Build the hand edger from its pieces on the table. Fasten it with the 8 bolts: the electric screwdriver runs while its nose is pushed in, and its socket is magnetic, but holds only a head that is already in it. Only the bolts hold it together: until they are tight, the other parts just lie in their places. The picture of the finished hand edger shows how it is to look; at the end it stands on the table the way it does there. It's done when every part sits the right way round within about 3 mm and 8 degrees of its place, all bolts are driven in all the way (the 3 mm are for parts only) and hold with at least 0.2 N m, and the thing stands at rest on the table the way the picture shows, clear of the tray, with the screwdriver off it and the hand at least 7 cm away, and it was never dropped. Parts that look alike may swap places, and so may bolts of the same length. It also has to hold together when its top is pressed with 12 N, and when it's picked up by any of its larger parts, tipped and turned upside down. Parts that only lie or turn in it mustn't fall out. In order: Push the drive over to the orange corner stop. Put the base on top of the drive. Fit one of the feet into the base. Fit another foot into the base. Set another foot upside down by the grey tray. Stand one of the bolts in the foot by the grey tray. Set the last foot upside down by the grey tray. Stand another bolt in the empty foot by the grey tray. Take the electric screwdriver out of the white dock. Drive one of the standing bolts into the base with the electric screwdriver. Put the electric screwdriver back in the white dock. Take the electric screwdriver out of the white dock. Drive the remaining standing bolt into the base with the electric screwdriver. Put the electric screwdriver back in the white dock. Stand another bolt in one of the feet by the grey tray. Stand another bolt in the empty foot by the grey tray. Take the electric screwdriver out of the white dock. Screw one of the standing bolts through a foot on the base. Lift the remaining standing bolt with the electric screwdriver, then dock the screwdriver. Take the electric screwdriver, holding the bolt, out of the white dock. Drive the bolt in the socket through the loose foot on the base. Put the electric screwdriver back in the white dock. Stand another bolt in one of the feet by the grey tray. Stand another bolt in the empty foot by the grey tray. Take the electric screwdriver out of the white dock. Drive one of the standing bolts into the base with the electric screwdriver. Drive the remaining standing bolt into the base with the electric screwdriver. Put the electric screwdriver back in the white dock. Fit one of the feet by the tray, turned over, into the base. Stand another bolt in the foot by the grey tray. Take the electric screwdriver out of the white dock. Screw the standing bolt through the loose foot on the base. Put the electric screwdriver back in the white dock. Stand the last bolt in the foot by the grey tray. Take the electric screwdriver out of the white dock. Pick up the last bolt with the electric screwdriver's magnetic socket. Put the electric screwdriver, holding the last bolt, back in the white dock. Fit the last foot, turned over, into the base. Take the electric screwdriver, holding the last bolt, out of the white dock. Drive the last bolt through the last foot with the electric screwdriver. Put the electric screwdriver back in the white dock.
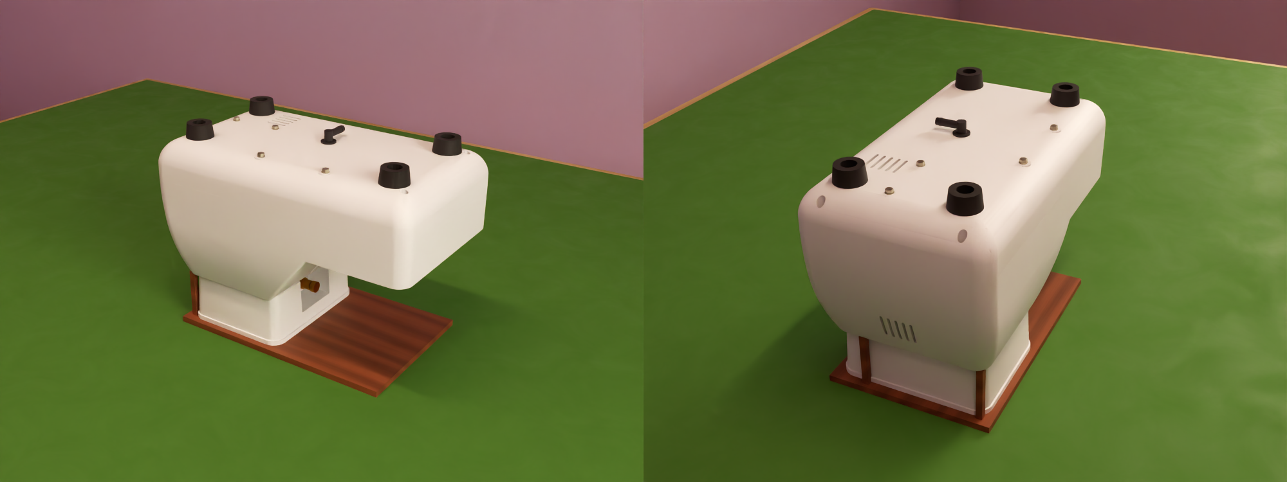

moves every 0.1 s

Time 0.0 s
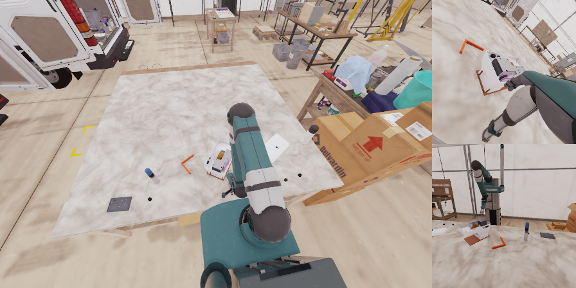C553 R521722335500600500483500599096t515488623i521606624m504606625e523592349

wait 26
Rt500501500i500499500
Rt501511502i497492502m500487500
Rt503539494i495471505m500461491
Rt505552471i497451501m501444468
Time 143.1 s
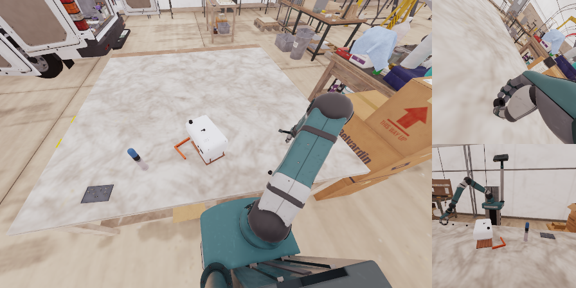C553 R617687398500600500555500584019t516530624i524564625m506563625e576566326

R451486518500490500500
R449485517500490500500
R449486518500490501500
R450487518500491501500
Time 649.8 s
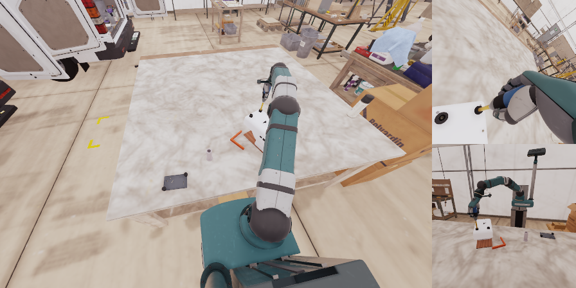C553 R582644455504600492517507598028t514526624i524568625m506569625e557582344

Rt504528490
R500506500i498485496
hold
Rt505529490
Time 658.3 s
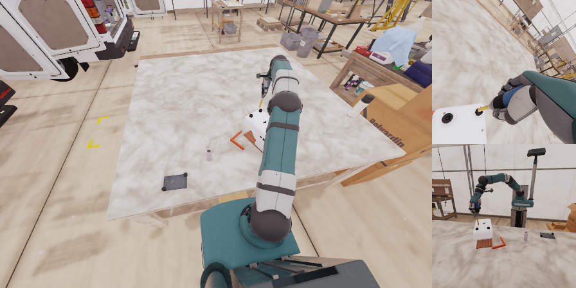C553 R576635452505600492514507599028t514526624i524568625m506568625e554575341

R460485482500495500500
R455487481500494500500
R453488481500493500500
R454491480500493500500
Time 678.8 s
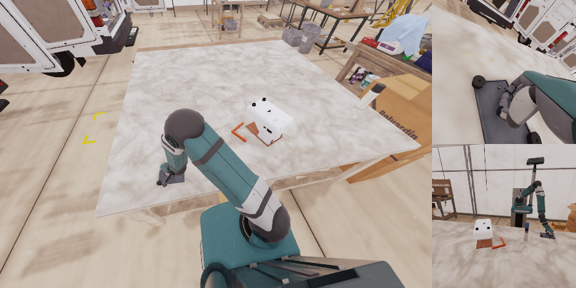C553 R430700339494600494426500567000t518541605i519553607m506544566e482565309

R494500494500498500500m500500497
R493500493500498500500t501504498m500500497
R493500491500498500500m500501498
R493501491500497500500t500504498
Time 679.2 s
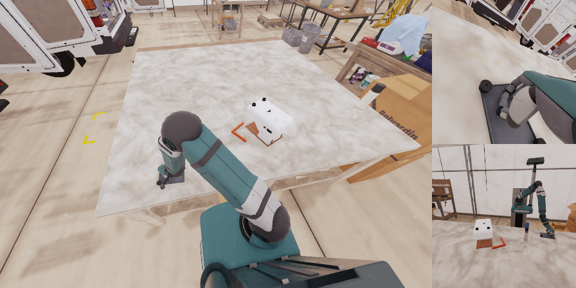C553 R427700336495600493424500565000t518541605i520553607m506544563e480565307

R493499492m500501499
R495496494500498500500
R498490497
R501481500500500500500
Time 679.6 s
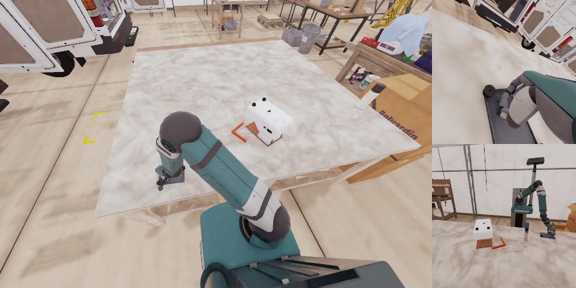C553 R426697334495600494422500563000t518541605i520553607m506545563e480564305

R502473502
R502468502500501500500
R502468501
R502472502500501500500
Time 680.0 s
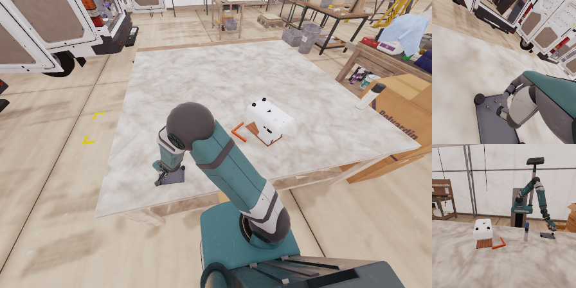C553 R426684335495600494423500564000t518541605i520553607m506545562e487555301

R501480502
R500490501
R500497500
hold
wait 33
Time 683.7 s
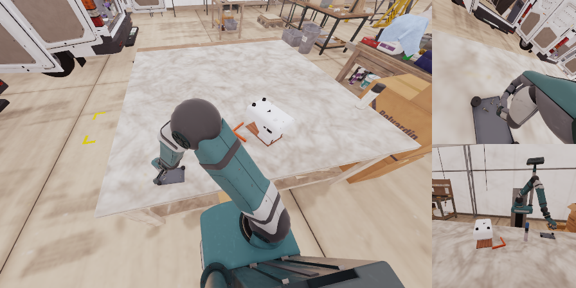C553 R427680336495600494423500564000t518541605i520553607m506545562e490551299

R499500500501497498500t501508496i501492496m500500501
R498500499502492494500t502513492i502487492
R497501498504486489500t502511493i502489493m501500500
R497502498505480485500t502514491i503487491m500500499
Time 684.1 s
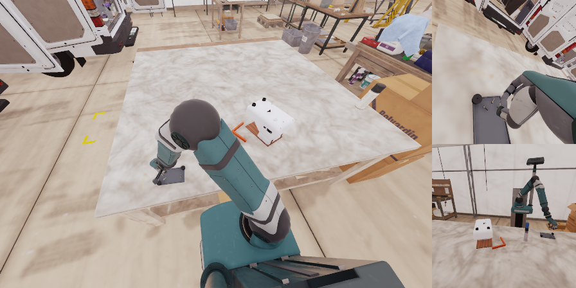C553 R426680335504600497416505555000t518541606i520552607m506545563e490552299

R497502498505475483500t502512493i502489493
R497502497505473482500t502515491i502487491
R497502497504472483500t502513492i502488492m500500501
R497502497503471483500t501507496i501494496m500499505
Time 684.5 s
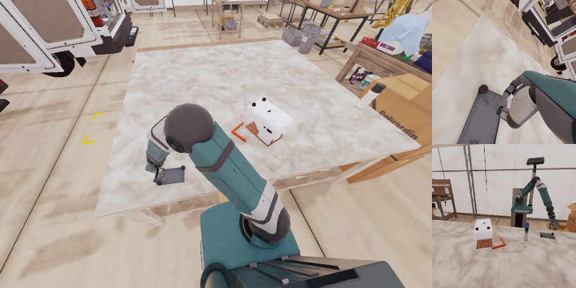C553 R426681335528595511405526520000t518542606i520552608m506545562e486554299

R497503497502470484500t500499499i500501499m500497508
R497503497501470485500t500496500i499504500m500499507
R498502497500470486500t500496501
R499503497499470486500m500500503
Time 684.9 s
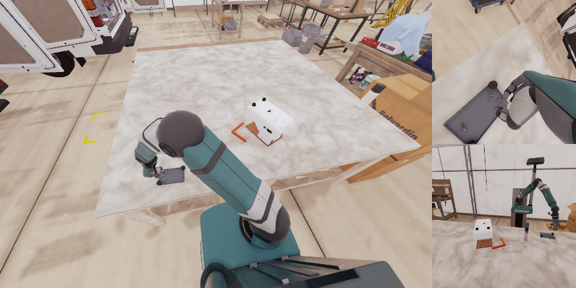C553 R425682334541587529414547479000t518539606i519555608m506543570e482559299

R499503497498470487500i500502500m500500502
R499503498497469487500t500499500i500501500m500500502
R500502498496469488500t500499500i500501500m500500502
R501502498495470488500m500500502
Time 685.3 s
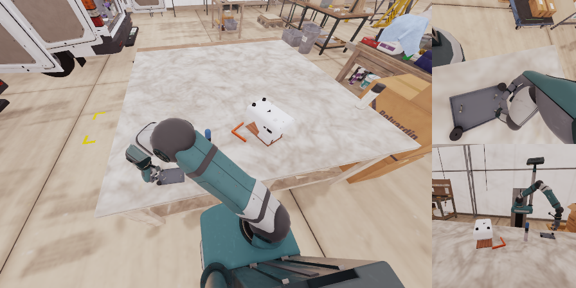C553 R425683334539580545444560443000t518537606i519557608m506543573e477564299

R501502498493470489500t500499500
R501502499492469489500
R500502499491469490500t500499500i499501500
R500502499489470490500t500499500
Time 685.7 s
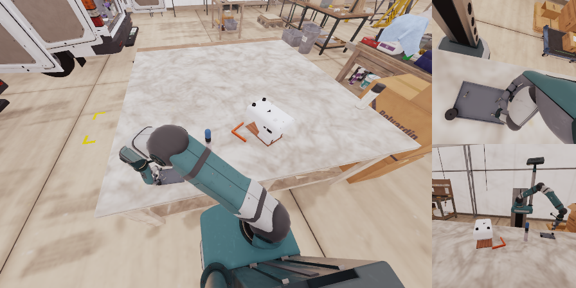C553 R425683334531580551480558421000t518537606i519558608m506543574e472570300

R500502499488471491500t500499500
R500502500487471492500
R500502500485471492500t500499500i500501500
R500501500484472493500
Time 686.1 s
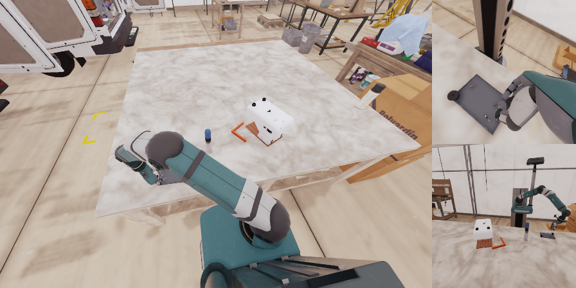C553 R424684334519586547525542413000t517536606i518558608m506543574e468578302

R500501500483473494500t500499500
R500501501481473494500
R500501501480474494500t500499500i500501500
R499502501480477495500
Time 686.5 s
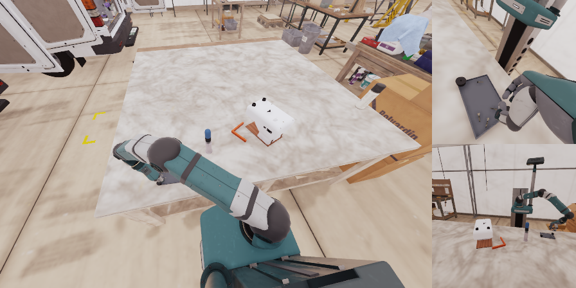C553 R424685333512596525566511426002t517535606i518559608m506543574e465588305

R499502500482481497500
R499501500487486498500
R499500499492492499500
R500501499
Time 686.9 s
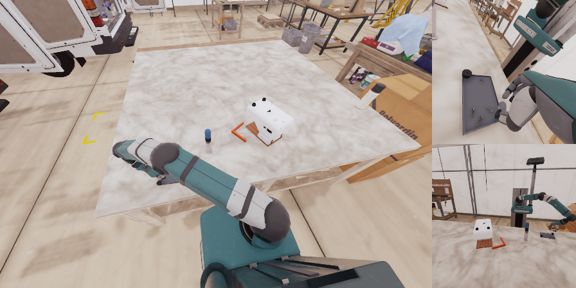C553 R424686333511599507581495441002t517534606i518560608m506543574e464596306

hold
R500500500500500500500
hold
hold
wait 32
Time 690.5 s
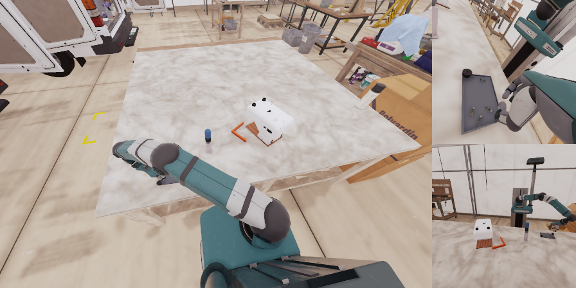C553 R424686333511599506581494442002t517534606i518560608m506543574e463596306

R501508501
R501519502
R502526502500501500500
R503526502
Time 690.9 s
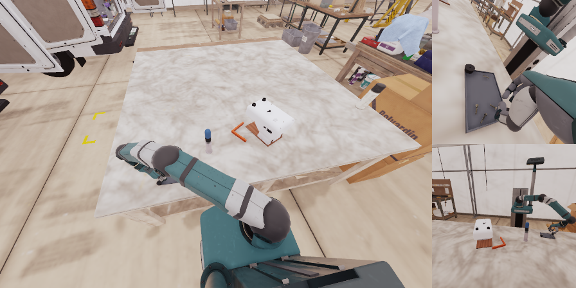C553 R424693333512599506581494441002t517534606i518560608m506543574e463601307

R502522502
R501517501
R500510501
hold
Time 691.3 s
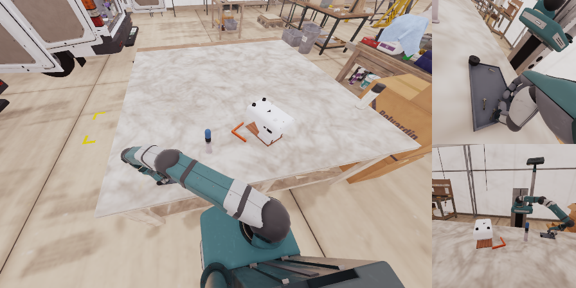C553 R425700334512599506580494441002t517534606i518560608m506543574e462607308

hold
hold
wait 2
R499500499
R498500498
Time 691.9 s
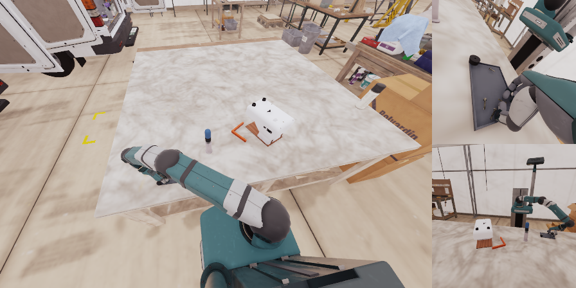C553 R425700334511599506580494441002t517534606i518560608m506543574e462607308

hold
hold
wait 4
R500501500
hold
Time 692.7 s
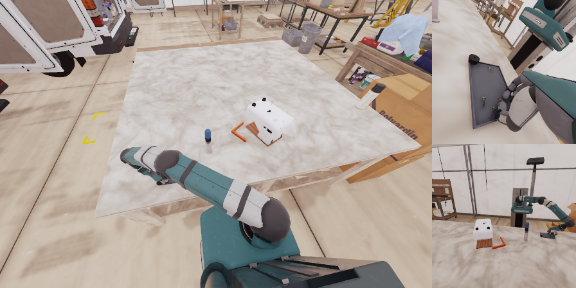C553 R424701334511599506581495441002t517534606i518560608m506543574e462607308

hold
hold
R501501500
hold
R500501500
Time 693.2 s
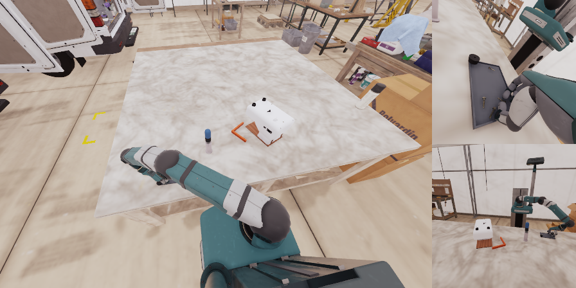C553 R424701334511599507581495441003t517534606i518560608m506543574e462607308

Rt500503499i500498499m500500499
R500502500t501505498i501496498m500500497
hold
Ri500497499m500500497
Rm500500497
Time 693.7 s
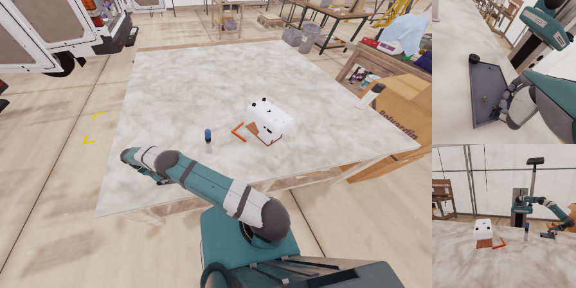C553 R424701334511599507581495441000t518538604i519556606m506543571e462607308

Rt500500501i499500500m500500497
Rt499501501i500499500m500500497
Ri500498500m500500497
Rt499502500m500500497
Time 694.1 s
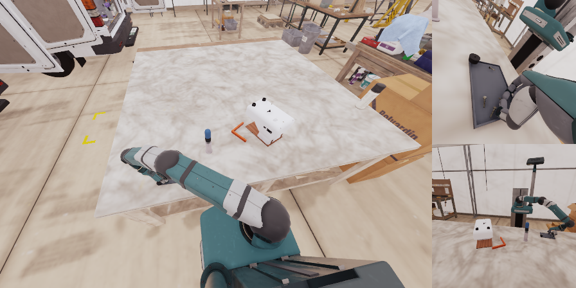C553 R424701334511599507581495441000t518540605i519555606m507543567e462608308

R500501499i500498500m500500497
R500502499t500502500i500498500
Rm500501498
Ri500498499
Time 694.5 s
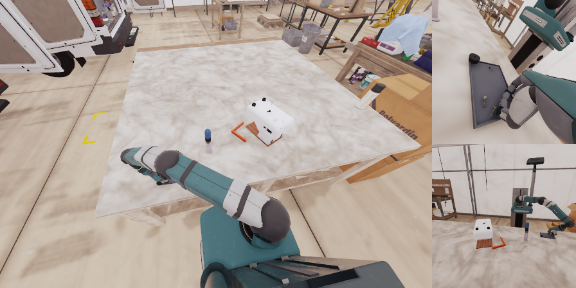C553 R424701334511599507581495441000t518541605i519554607m507544564e462608308

Ri500498500
Rm500501501
hold
Rm500500502
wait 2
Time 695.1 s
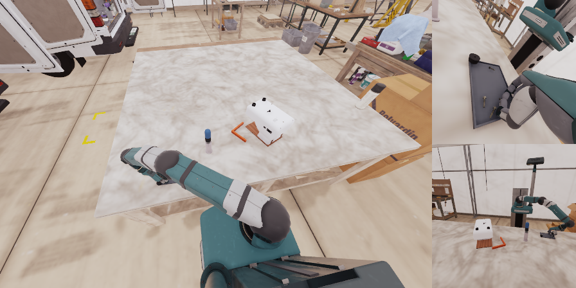C553 R424701334511599507581495441000t518541605i519554607m507544565e462608308

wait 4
R500500500
R501498500
R501496500t500503499
R500494500i501497498m500500499
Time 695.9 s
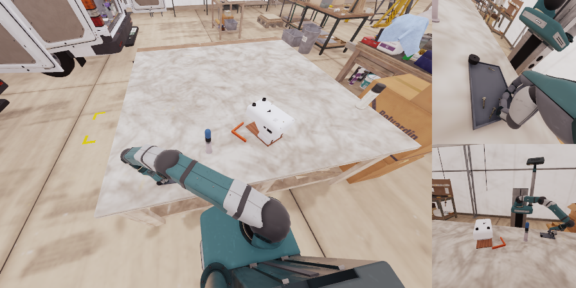C553 R425701333512599506581494441000t518540606i519554607m507544565e462607308

R500494500
Rt500503498m500501498
R500499500
hold
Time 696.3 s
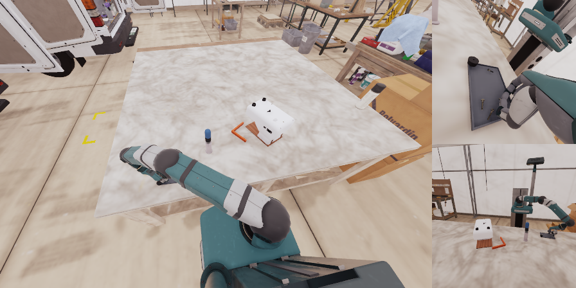C553 R424699334511599506581495441000t518541605i519554607m507545563e462606308

Rm500500499
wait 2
R500497500
R500491499502501500500
R500487499505504501500
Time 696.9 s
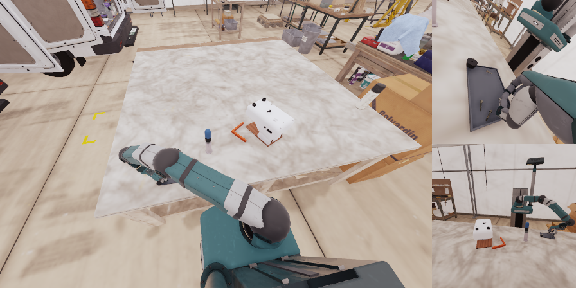C553 R424697333511599508580496440000t518541605i519554607m507545563e462604307

R500490499508507502500
R500494498511510503500
R500496498512512504500
R501496498513513504500
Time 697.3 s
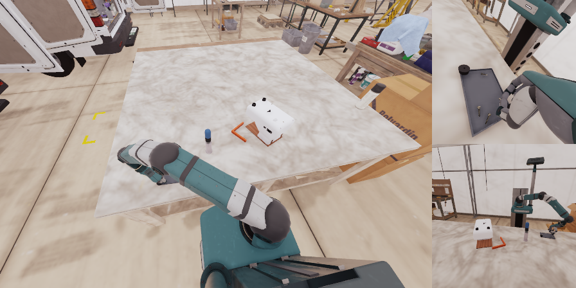C553 R424694333509597521571508430000t518541605i519554607m507545563e464594306

R501496499512514504500
R501496500511514504500
R500496500511514505500
R501496499511515505500
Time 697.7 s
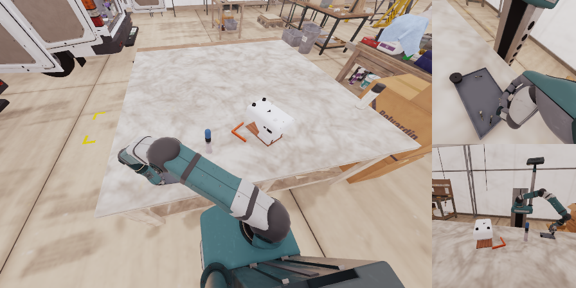C553 R424692333509592538551528419000t518541605i519554607m507545563e466585304

R501495499510515505500
R501495500509515506500
R500496501509515506500
R500496500508516506500
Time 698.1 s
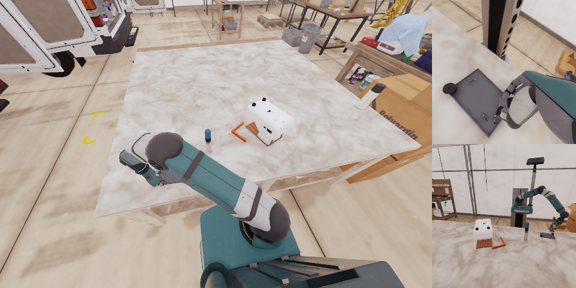C553 R424690333512587548528543415000t518541605i519554607m507545563e468578302

R500496499508516506500
R501496499507516506500
R500496500507516507500
R500496500507516507500t501503499
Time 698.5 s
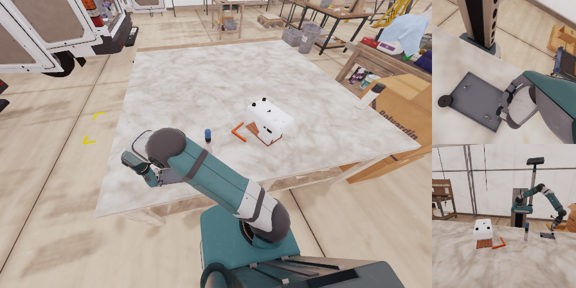C553 R424689333516583554506553416000t518541605i519554607m507545563e471572300

R500496500506516507500
R499496500505516507500
R500497500505516508500
R500497501505516508500
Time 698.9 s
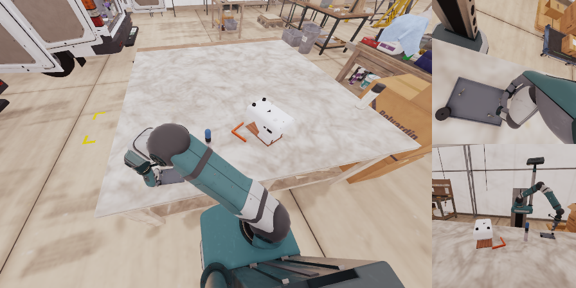C553 R424687333521580556476560423000t518541606i519554607m507545563e474567299

R500497501504517508500
R498498500503517508500
R498499500503516508500
R498500500503516509500
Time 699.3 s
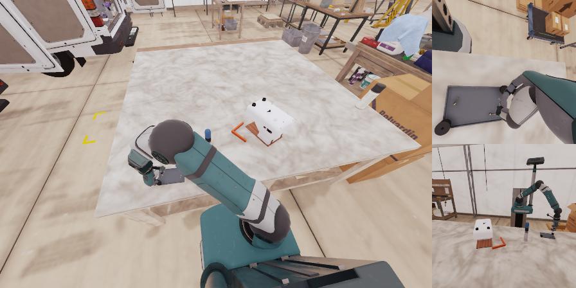C553 R424686333525580554451559436000t518541606i519554607m507545563e477564298

R498501499502516509500
R498501498502516509500
R498502499501516510500
R498502499501516510500
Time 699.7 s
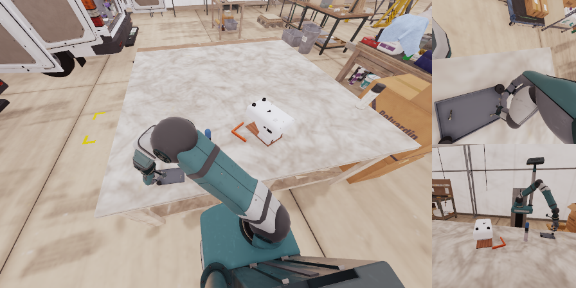C553 R423687333527583550429552452000t518541606i519554607m507545563e478561298

R497503499500516510500
R497502498500516510500
R498502498499515510500
R499502499499515510500
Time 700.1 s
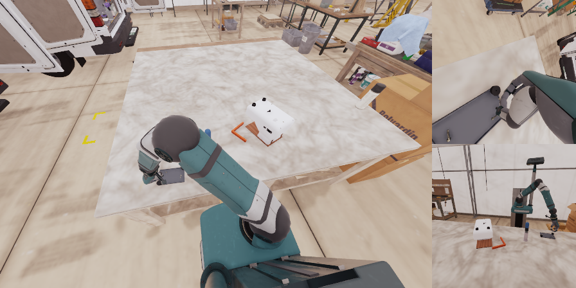C553 R422688332525587543413539471000t518541606i519554607m507545563e479560297

R499502499499515511500
R499503498498515511500
R499503498497515511500
R499502499497515512500
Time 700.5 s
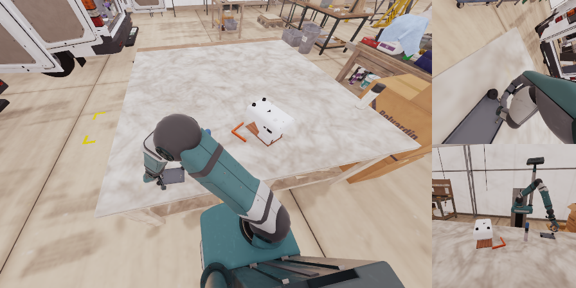C553 R421690331519592534403523491000t518541606i519554607m507545563e480559297

R499502499497514512500
R500502499497514512500
R500502499496513511500
R500502500496511510500
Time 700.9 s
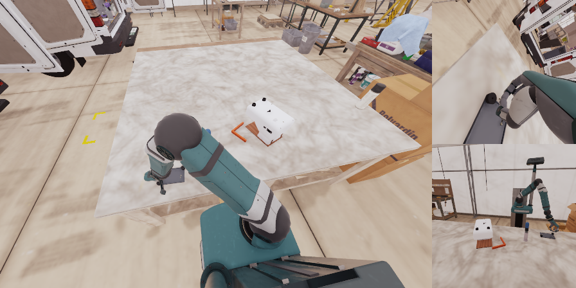C553 R420690330510596527401508509000t518541606i519554607m507545563e481559298

R500502500497508508500
R500501500498505505500
hold
R500500500500500501500
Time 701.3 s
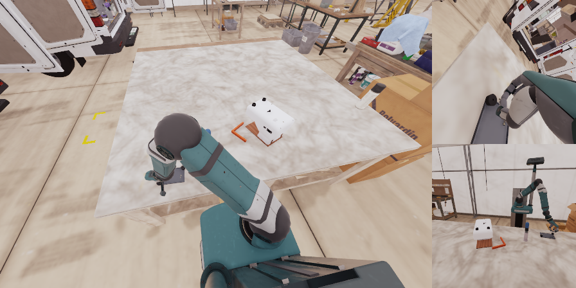C553 R420691330505597524402501517000t518541606i519554607m507545563e480560298

hold
hold
R500500500500500500500
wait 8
R500500499502497500500
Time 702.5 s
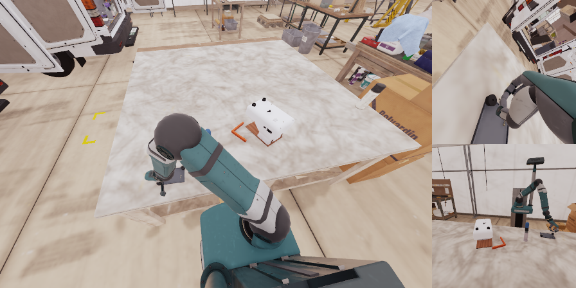C553 R420691330504597524401500517000t518541606i519554607m507545563e480560298

R500500499505494500500
R500500499508491501500
R499500498511489501500
R500501498512488501500
